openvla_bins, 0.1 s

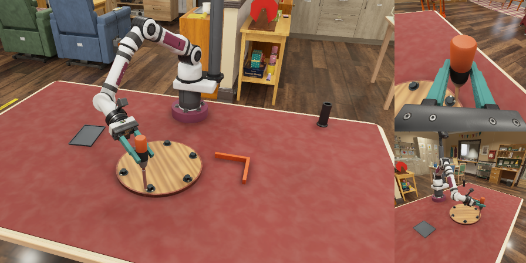R -158 73 918, 60 71 -38, -76 35 -55, 34. Camera 724, 1 -84 -54

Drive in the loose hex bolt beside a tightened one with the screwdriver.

128 129 129 128 128 128 78
